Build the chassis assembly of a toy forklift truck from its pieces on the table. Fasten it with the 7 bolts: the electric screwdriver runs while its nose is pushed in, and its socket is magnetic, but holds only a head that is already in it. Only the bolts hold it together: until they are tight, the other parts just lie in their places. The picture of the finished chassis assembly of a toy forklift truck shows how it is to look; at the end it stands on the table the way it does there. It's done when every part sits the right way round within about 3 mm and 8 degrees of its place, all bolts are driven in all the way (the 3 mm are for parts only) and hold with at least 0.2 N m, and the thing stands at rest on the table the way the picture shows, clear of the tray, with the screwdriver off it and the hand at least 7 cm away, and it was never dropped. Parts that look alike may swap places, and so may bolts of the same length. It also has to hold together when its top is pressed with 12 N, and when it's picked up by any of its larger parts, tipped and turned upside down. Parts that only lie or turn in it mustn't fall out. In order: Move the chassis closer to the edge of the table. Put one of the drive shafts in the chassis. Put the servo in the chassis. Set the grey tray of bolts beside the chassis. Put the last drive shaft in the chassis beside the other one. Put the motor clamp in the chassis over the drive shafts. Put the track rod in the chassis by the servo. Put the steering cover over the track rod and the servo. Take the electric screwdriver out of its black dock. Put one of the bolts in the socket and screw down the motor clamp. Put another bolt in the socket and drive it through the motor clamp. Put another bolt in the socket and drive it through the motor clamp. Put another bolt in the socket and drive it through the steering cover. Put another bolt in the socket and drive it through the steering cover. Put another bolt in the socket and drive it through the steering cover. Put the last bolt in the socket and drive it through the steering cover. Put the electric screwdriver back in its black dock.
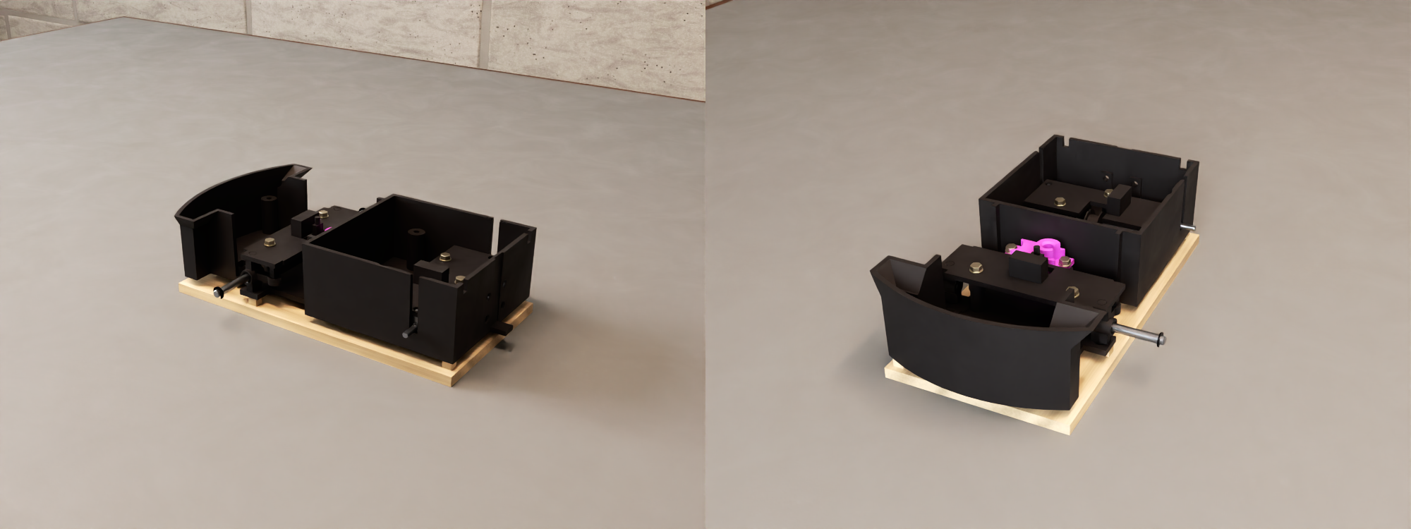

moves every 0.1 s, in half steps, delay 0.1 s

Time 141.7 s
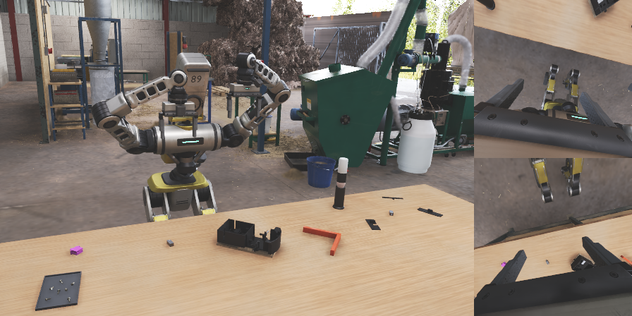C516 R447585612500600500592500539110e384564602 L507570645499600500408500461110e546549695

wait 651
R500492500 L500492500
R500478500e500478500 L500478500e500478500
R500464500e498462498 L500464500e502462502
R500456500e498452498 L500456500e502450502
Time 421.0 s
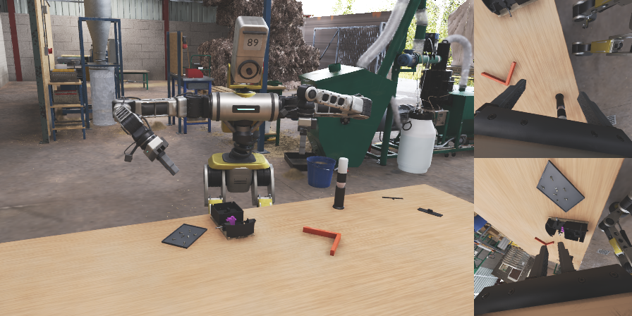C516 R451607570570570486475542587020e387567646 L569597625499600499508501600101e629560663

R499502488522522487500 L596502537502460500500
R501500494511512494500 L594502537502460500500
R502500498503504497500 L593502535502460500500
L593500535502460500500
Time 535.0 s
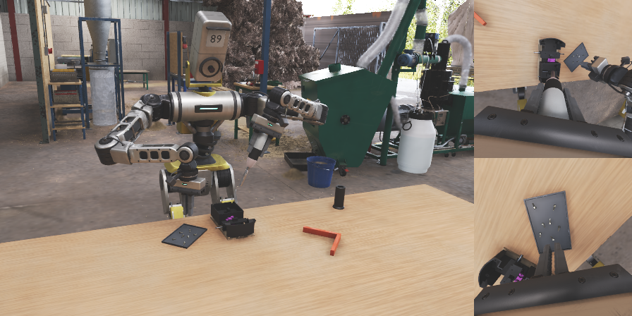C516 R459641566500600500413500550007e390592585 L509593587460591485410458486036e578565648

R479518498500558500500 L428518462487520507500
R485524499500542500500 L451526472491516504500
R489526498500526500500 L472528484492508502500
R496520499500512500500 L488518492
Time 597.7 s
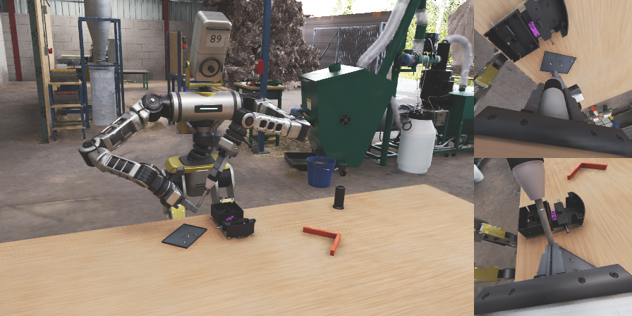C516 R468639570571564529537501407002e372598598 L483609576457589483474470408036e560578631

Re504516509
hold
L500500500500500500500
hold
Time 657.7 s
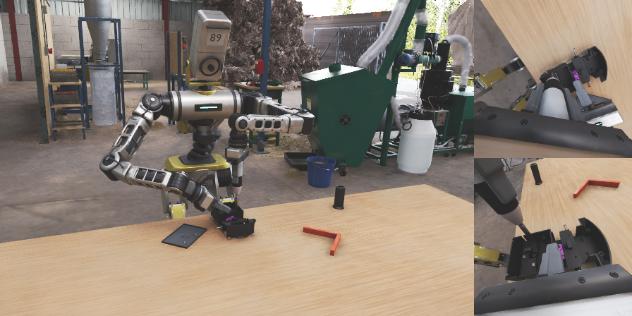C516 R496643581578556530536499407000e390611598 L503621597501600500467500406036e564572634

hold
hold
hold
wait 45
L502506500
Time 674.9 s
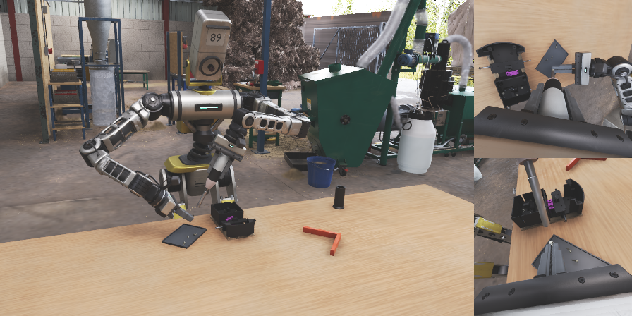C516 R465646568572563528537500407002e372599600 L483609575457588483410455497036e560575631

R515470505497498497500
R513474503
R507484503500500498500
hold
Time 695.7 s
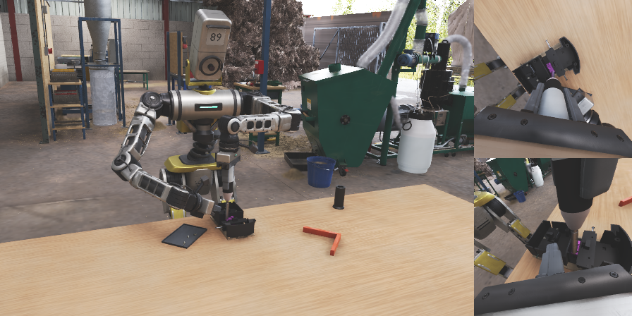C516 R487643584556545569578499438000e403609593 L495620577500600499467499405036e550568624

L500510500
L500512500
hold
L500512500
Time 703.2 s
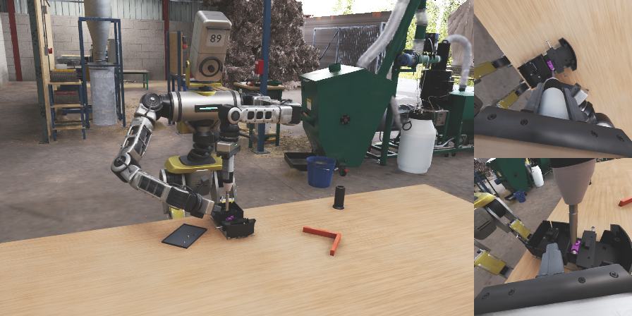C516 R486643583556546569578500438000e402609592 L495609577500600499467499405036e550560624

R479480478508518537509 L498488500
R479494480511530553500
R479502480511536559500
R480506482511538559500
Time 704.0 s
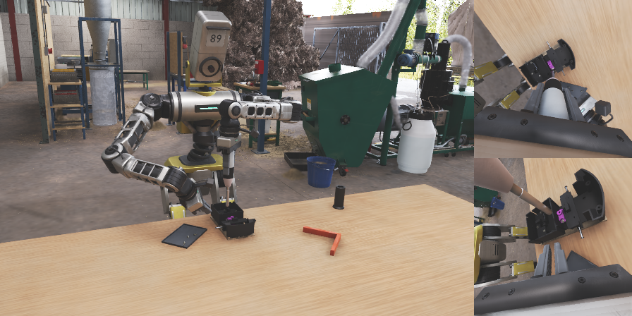C516 R477641574541574553520550416008e395598587 L495606577499600499463499407036e551559625

R482504481502552549500 L506488509488552519500
R480504482502554547500 L508486510484562520500
R480504482499558545500 L508486510481564518500
R482506481499560541500 L508486510478564519500
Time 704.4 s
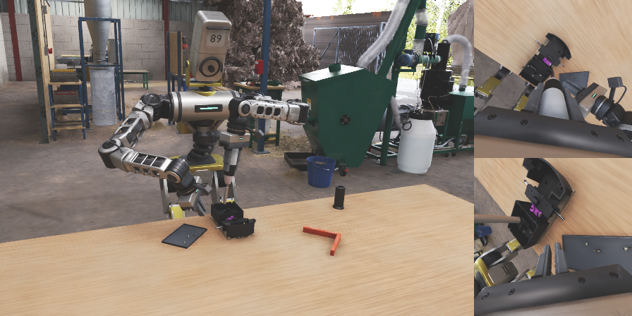C516 R473642570530586540467549419008e394593585 L497604579483598493431483430036e561563631

R481504479496560540500 L508484510476564520500
R479502480494560538500 L509484512473560516500
R479502480491562535500 L507486513472556514500
R479502480488564531500 L506488511476546511500
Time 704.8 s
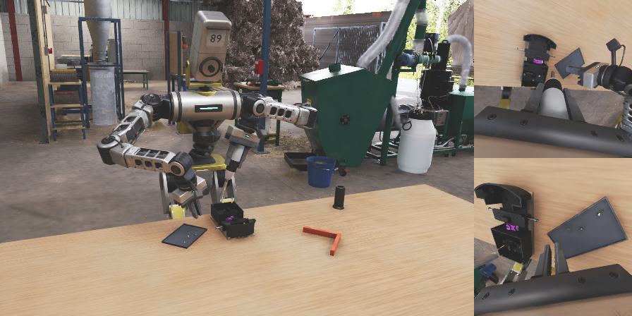C516 R468643566518595525423530444008e394590584 L498601582465593486411463473036e570568638

R479502480488566529500 L503490505481532508500
R480504482487564525500 L500494502489520504500
R480510484484558522500 L500496502
R485518487485548515500 L500498500498500500500
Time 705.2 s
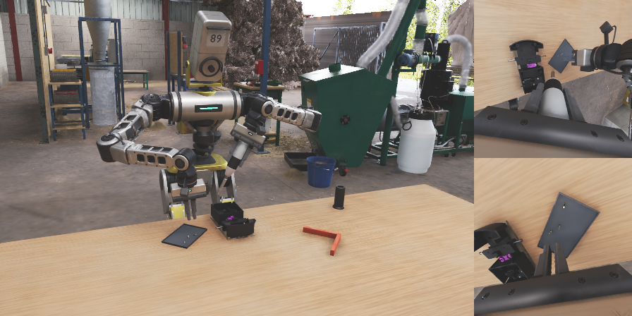C516 R464644561506599509401507486008e394589583 L499599583457589484410456498036e572570641

R492526491490532510500 L500498500
R495524495495516505500
R498512498
hold
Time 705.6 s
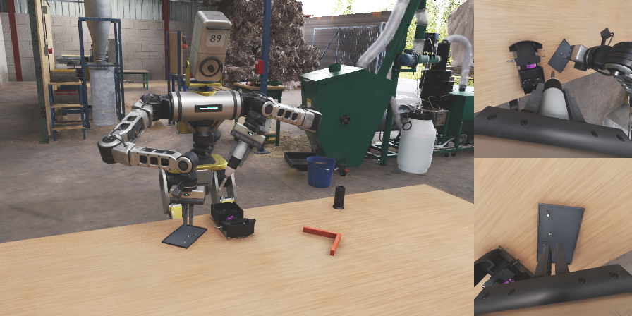C516 R462648560500600502400500506008e394590583 L499599583457589483410456498036e572570641

hold
hold
hold
R500500500
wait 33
R500504500
R502518500498504500500
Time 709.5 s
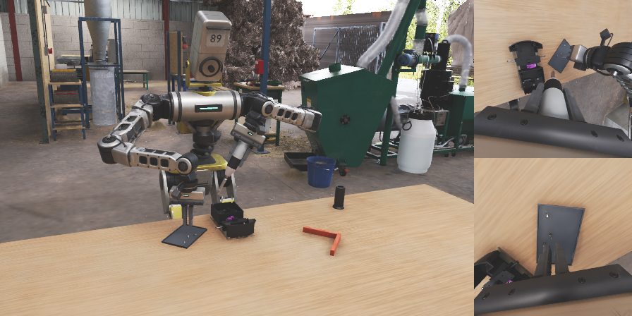C516 R462649560501600502400501506008e394590583 L499599583457589483410456498036e572570641

R502534500
R502536500498504502500
R502532500
R502526500
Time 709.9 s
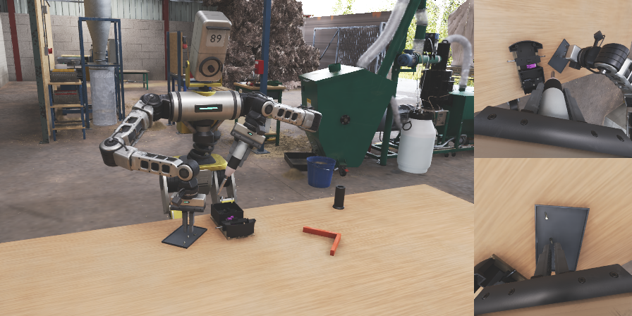C516 R463656560500600501400499509008e396593584 L499599583457589483410456498036e572570641

R500520500
R500510500
R498504500500500500492
R498502500
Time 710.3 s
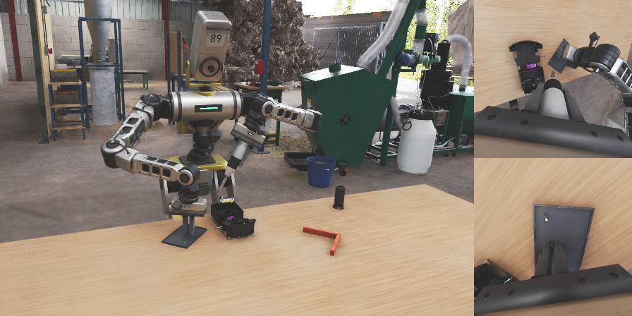C516 R463658559500600501400500509002e396594585 L499599583457589483410456498036e572570641

R498502500
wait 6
R498492500
R498476500
R500458500500500498500
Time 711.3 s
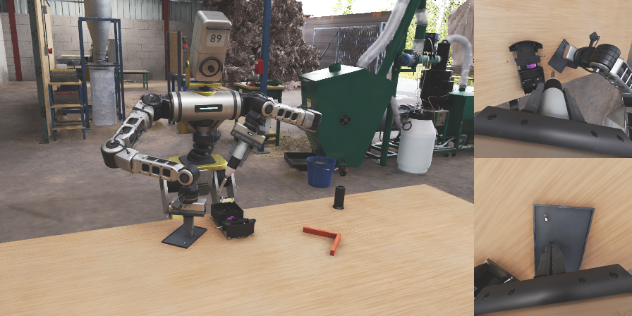C516 R462657560499600501400499509002e396593584 L499600583457589483410456498036e572571641

R500446502500496498500
R500444502501486496500
R501444504504472489500
R501458506504458483500
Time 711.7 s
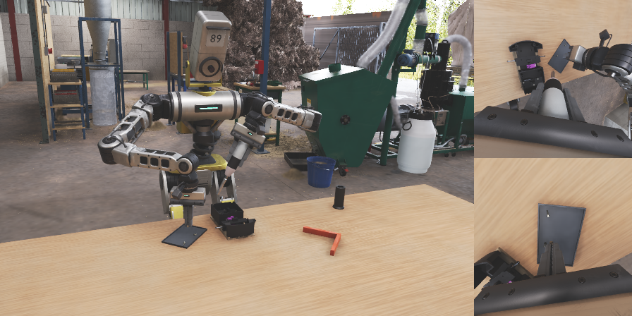C516 R463646560503600501400503501002e392589583 L499599583457589483410456498036e572570641

R502480510503446477500
R502494510502442473500
R502498510500440469500
R502498510496440470500
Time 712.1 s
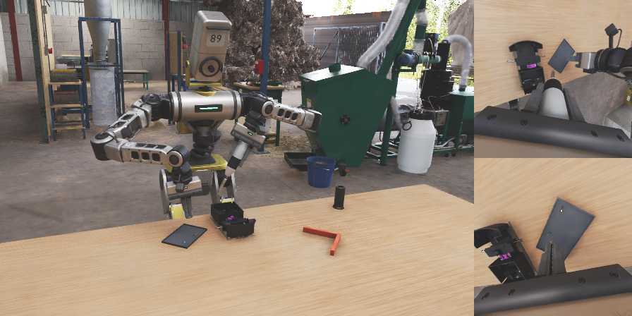C516 R463641562522597509413523457002e385588586 L499599583457589483410456498036e572570641

R502498510493440469500
R504498509491442467500
R502498508487444466500
R502496508485444466500
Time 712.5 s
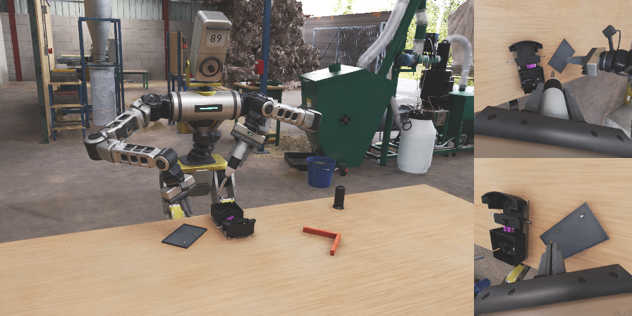C516 R464641564540591515447536423002e378590590 L499599583457589483410456498036e572570641

R502498510482444465500
R500498508480446463500 L493498497
R500496508478450462500 L479498490
R500496510474452463500 L461500482
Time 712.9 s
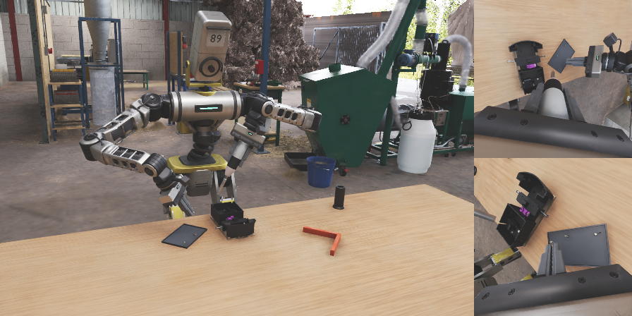C516 R464640566556580522492531405002e374592594 L497599582457589483410456497036e571570639

R502496510471452461500 L447506472500500502500
R502502508471456461500 L447518472
R500516508474462465500 L457532479
R499528506480472474500 L470536486
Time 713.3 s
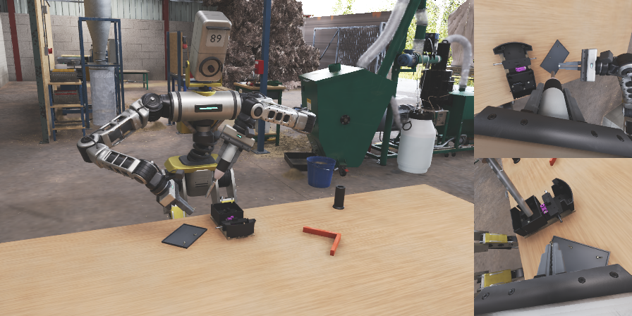C516 R464641568569567527530508405002e371596598 L486604576457589483410456497036e563572632

R499534504489486486500 L480530494
R498528500495494495500 L489518496
R500514500 L494506499
hold
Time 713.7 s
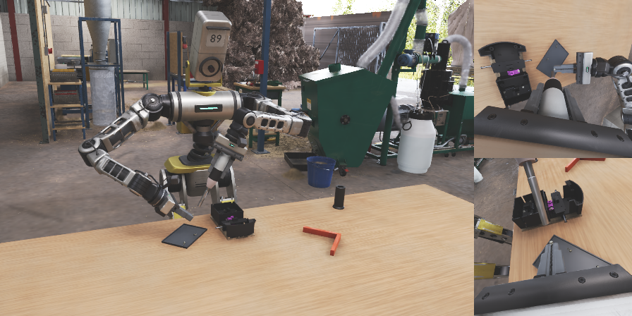C516 R464647568571564529537501407002e372599600 L483609575456588483411455497036e560574631

L500498502
hold
hold
hold
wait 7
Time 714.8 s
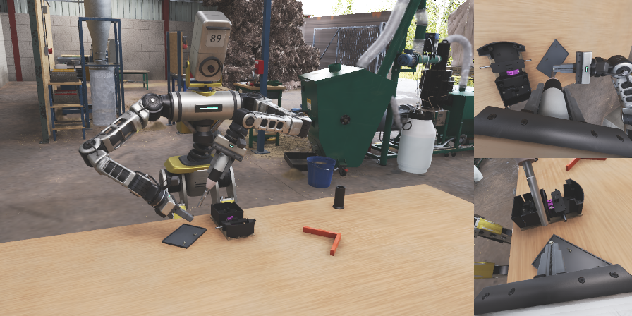C516 R464647568571564529537501407002e372599600 L483609575456588483411455497036e561574631

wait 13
R500496502
R509484504
R516472507
R518472508
R514476507
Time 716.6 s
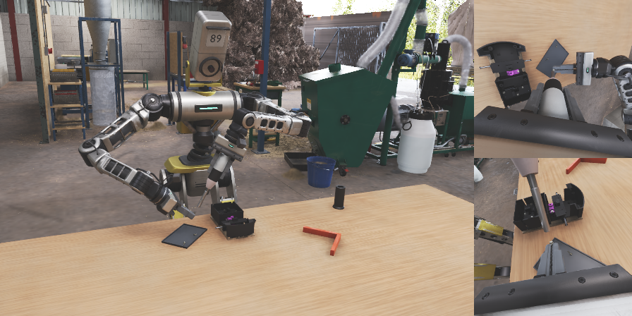C516 R466643569571564529537501407002e372598599 L483609575456588483411455497036e561574631

R509486504
R502494502
hold
hold
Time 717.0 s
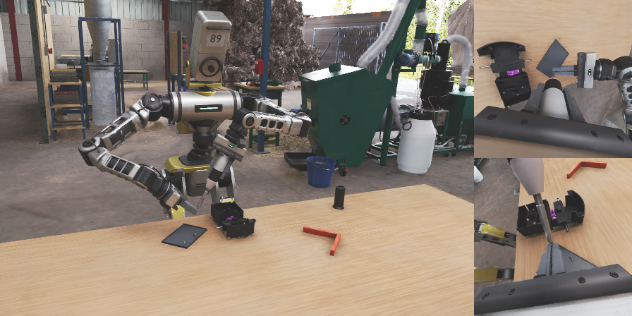C516 R468640570571564529537501407002e372597598 L483609575456588483411455497036e561574631

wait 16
R502498500
R502496502
R502494502
hold
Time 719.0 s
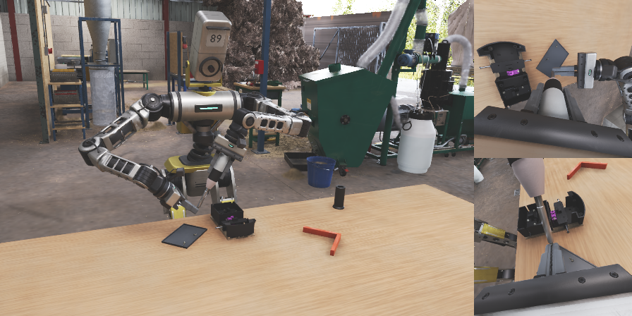C516 R468639570571564529537501407002e372597598 L483609575456588483411455497036e561574631

hold
R502498500 L502500500502496502500
L502500500507484505500
L500498500513472505500
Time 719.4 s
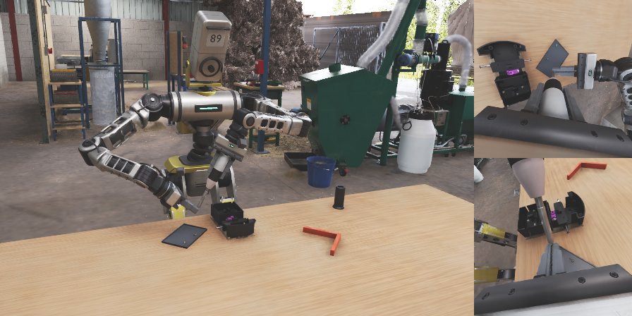C516 R468639570571564529537501407002e372597598 L484609575456588483412454488036e561575631

R500498502 L498498500515466505500
L498500500516466507500
L500500500516466507500
L502498500516466507500
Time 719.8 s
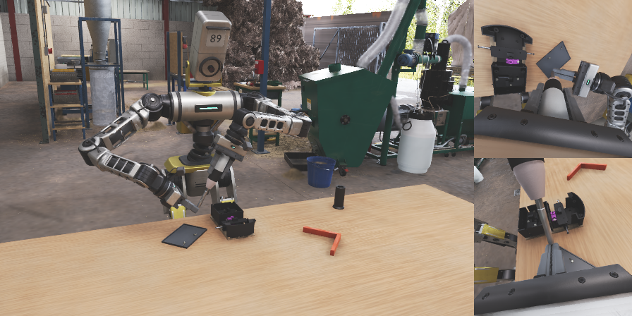C516 R468639570571564529537501407001e372597598 L483609575456588483419453464036e561575631

L500498500516466507500
L500498500516466507500
L500498500516466507500
L500498500516466507500
